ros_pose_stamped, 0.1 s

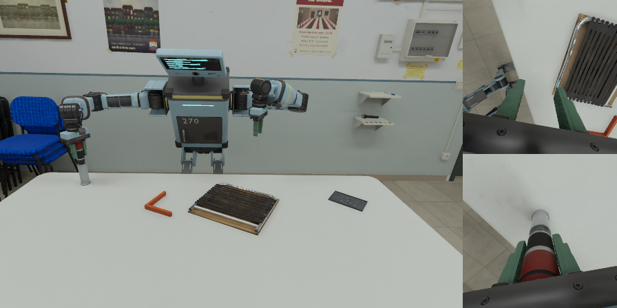R 452 -535 156, 0 1 -100, 89 -47 -1, 37. L 440 302 275, 0 0 -100, 89 -45 0, 44. Base. Camera 1628 143 654, -92 3 -38, 2 100 2
right_pose: {position: {x: 0.4517, y: -0.5349, z: 0.1556}, orientation: {x: -0.856, y: -0.517, z: 0.000, w: 0.004}}
right_gripper: {position: 0.0373}
left_pose: {position: {x: 0.4400, y: 0.3020, z: 0.2749}, orientation: {x: 0.853, y: 0.522, z: -0.001, w: 0.001}}
left_gripper: {position: 0.0436}
base: {forward: 0.0000, left: 0.0000, turn_left: 0.000}

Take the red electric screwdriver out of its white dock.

right_pose: {position: {x: 0.4527, y: -0.5355, z: 0.1551}, orientation: {x: -0.856, y: -0.517, z: 0.000, w: 0.003}}
right_gripper: {position: 0.0003}
left_pose: {position: {x: 0.4403, y: 0.3018, z: 0.2749}, orientation: {x: 0.853, y: 0.522, z: -0.001, w: 0.001}}
